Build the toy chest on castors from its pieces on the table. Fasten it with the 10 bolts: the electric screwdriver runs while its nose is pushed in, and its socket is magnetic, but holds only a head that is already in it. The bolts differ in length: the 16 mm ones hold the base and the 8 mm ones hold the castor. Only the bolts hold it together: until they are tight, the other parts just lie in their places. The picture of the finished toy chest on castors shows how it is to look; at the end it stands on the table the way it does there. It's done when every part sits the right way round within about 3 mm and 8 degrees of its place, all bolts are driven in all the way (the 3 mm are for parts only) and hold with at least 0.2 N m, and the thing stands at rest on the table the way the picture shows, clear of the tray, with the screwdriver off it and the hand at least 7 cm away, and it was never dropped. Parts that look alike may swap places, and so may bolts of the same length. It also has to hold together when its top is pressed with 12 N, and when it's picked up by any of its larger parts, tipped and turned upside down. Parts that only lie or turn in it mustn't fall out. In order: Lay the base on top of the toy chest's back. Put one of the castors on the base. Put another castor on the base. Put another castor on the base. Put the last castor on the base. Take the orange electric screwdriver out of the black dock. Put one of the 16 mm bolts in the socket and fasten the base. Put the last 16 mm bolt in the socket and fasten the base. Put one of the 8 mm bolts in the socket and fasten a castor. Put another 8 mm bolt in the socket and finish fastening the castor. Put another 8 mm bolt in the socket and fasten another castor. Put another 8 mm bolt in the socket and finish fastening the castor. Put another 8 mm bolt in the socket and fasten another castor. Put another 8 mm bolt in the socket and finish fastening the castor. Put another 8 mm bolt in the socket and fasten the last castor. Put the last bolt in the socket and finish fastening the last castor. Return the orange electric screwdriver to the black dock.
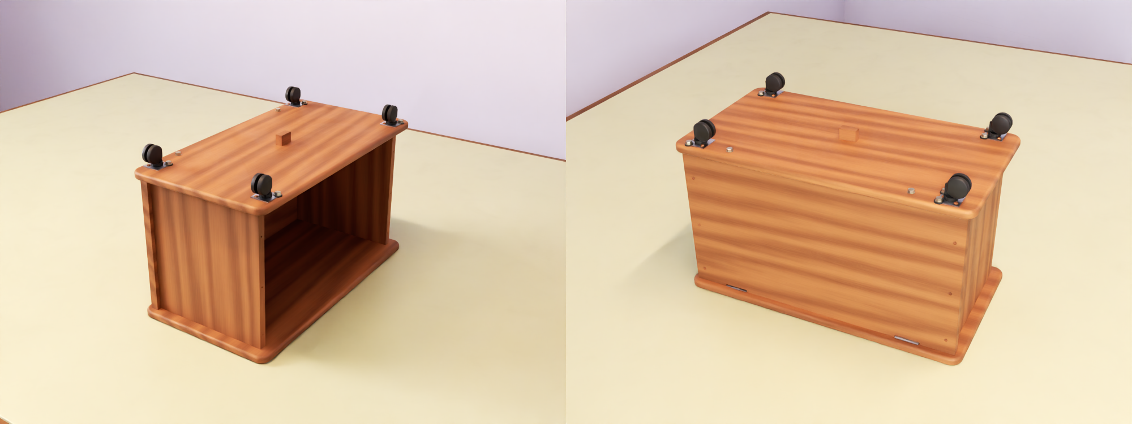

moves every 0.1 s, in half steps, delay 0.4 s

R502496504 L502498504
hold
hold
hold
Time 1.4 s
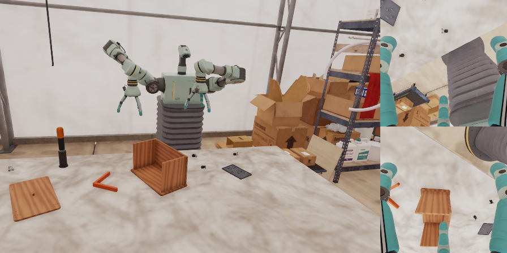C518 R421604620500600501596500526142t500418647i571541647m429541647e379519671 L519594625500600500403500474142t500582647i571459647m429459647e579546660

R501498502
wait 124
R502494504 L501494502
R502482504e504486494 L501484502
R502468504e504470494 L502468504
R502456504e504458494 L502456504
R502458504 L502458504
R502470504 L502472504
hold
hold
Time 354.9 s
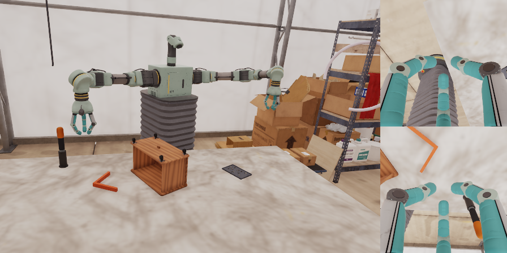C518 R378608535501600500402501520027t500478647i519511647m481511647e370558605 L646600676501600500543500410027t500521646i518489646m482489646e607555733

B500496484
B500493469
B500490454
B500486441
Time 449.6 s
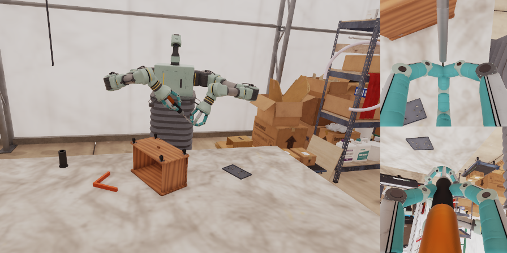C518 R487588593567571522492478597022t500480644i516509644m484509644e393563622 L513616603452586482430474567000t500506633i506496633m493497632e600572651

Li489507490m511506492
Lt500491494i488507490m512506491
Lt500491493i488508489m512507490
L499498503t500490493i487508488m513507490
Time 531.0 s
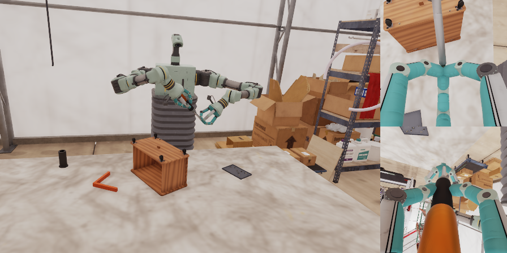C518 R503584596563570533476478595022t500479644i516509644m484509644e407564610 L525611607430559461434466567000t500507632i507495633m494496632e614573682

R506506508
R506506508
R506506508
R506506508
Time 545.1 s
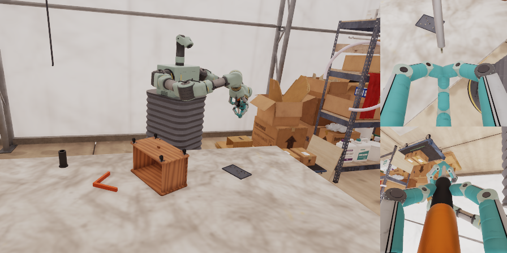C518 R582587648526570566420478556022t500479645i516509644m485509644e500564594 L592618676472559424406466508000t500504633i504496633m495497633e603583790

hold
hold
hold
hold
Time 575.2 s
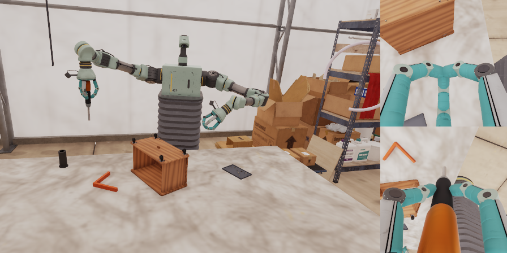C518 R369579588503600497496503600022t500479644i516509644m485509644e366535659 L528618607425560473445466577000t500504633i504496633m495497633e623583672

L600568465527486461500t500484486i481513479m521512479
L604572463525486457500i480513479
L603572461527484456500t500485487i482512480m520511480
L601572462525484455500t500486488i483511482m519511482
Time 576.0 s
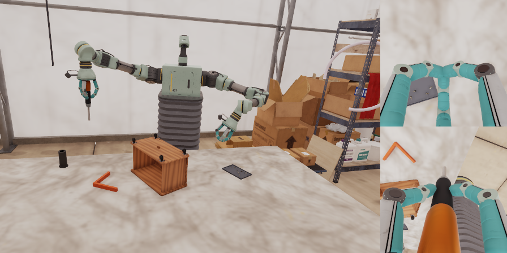C518 R369579588502600497496503600022t500479644i516509644m485509644e366535659 L554637598452586483427471562000t500504633i504496633m495497633e622580667

L599576463520482455500
L594576465518484456500
L581578471514486462500
L564576477511488469500
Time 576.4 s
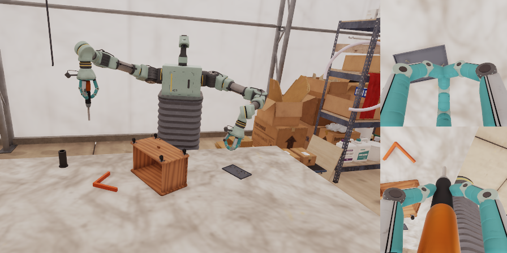C518 R369579588502600497496503600022t500479644i516509644m485509644e366535659 L569649592473596491417481552000t500507632i505496632m494497632e617579661

Ri469480473 L544570486506492478500
L527560493
L514546498501498493500
L507532501
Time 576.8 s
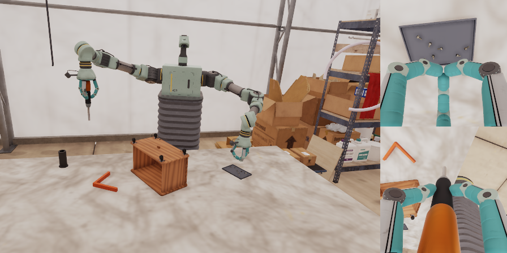C518 R369579588502600497496503600022t500479644i516509644m485509644e366535659 L584661587495600500410495544004t500510633i509495633m491495633e610581652

hold
hold
hold
hold
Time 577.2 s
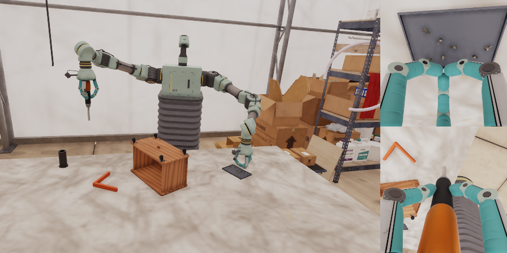C518 R369579588503600497496503600022t500479644i517509644m485509644e366535659 L588670585502600503409501541004t500510633i509495633m491495633e605585648

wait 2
Ri468481473
Rt501526485
hold
L499500503
L499504503498500501500
L499510503
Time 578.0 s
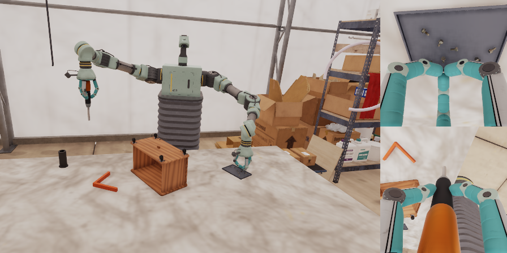C518 R369579588503600497496503600022t500479644i516509644m485509644e366535659 L589672586503600503409501541004t500510633i509495633m491495633e604587648

L499516503497502503500
L501518502
L501518502
Rt501526485 L501514502
Rt501526485 L501508502
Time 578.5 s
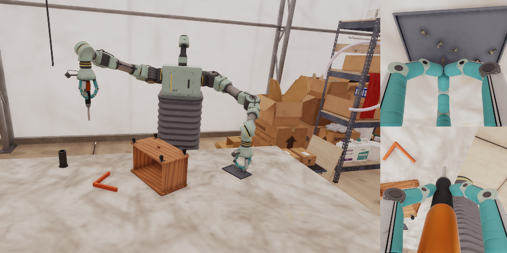C518 R369579588503600497496503600022t500479644i516509644m485509644e366535659 L588673586502600502409501541004t500510633i509495633m491495633e604587648

Rt501526485 L501504502
Rt501526485
Rt501526485
Rt501526485
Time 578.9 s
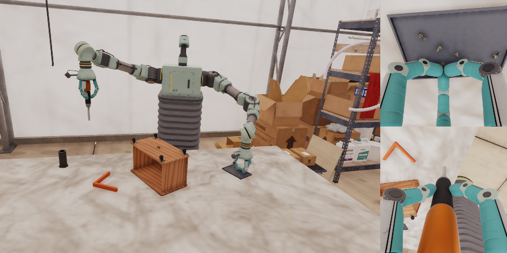C518 R369579588503600497496503600022t500479644i516509644m485509644e366535659 L588676585501600502409500542004t500510633i509495633m491495633e603589648

Rt501526485
Rt501526485
Rt501526485 Le492494490
Rt501526485
Rt501526485m530482475
hold
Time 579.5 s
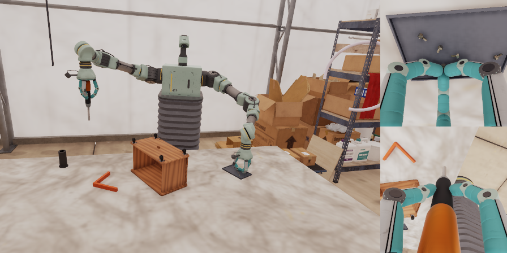C518 R369579588503600497496503600022t500479644i516509644m485509644e366535659 L588676585501600501409500542004t500510633i509495633m491495632e603589648

L501500502m499500501
hold
hold
hold
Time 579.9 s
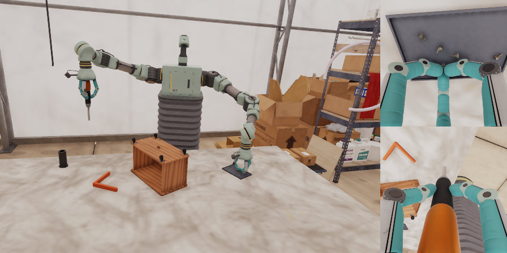C518 R369579588503600497496503600022t500479644i516509644m485509644e366535659 L588676585501600502409500542004t500510633i509495633m492495632e603588648

hold
Lt500495500i496503500m504502501
hold
Lt500495500i498501500m504502500
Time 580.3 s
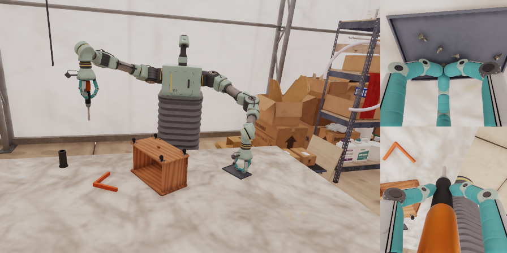C518 R369579588503600497496503600022t500479644i516509644m485509644e366535659 L588676585501600501409501542004t500510633i509495633m491495632e603588647

Lt500499498i498501497m502501498
Lt500497496i495503495m504503496
hold
Lt500496498m504503497
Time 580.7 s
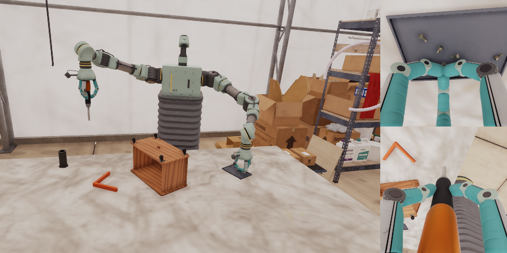C518 R369579588503600497496503600022t500479644i516509644m485509644e366535659 L588676585501600501409501542000t500507634i507496634m494496633e603588647

Lt500496498
hold
hold
Rt501526484 L502500504
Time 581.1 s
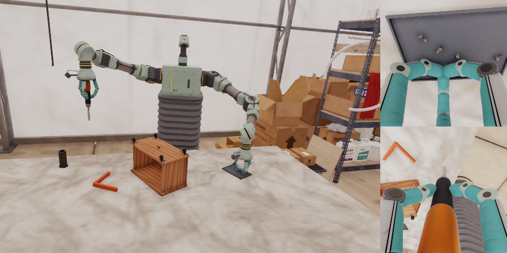C518 R369580588503600497496503600022t500479644i516509644m485509644e366535659 L588677585501600502409500542000t500507632i507496633m494496632e603588647

Rt501526484
hold
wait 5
Rt501526485m530482476
Rt501526485 Le491490489
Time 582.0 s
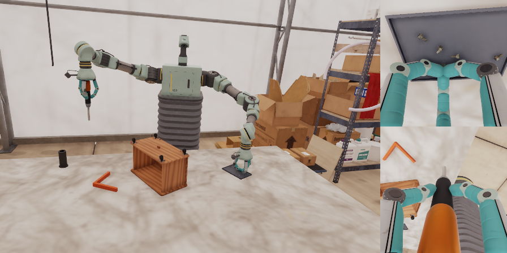C518 R369579588503600497496503600022t500479644i516509644m485509644e366535659 L588677585501600501409501542000t500507633i507496633m494496632e603588647

Rt501526485
Rt501526484
R512494504499500498500t501526484 L501496502
R524494505500500496500t501526484 L501494502
R550492505503500492500t501526484 L501484502
R574492506505500487500t501526485 L500470504
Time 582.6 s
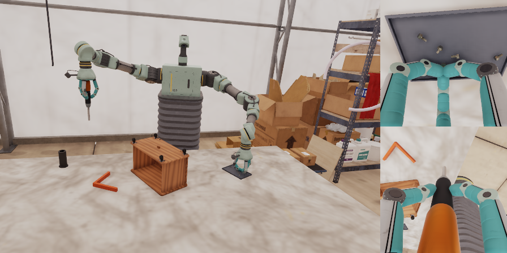C518 R369579588503600497496503600022t500479644i516509644m485509644e366535659 L588677585501600502409501542000t500507633i507496633m494496632e602587647

R604490504508502482500t501526485 L492452508498502505500m504503497
R626488506510502476500t501526485 L481436512496504510500
R643484505511502474500t501526485 L459422517494508518500
R650484507510502472500t501526485 L440414523491510525500
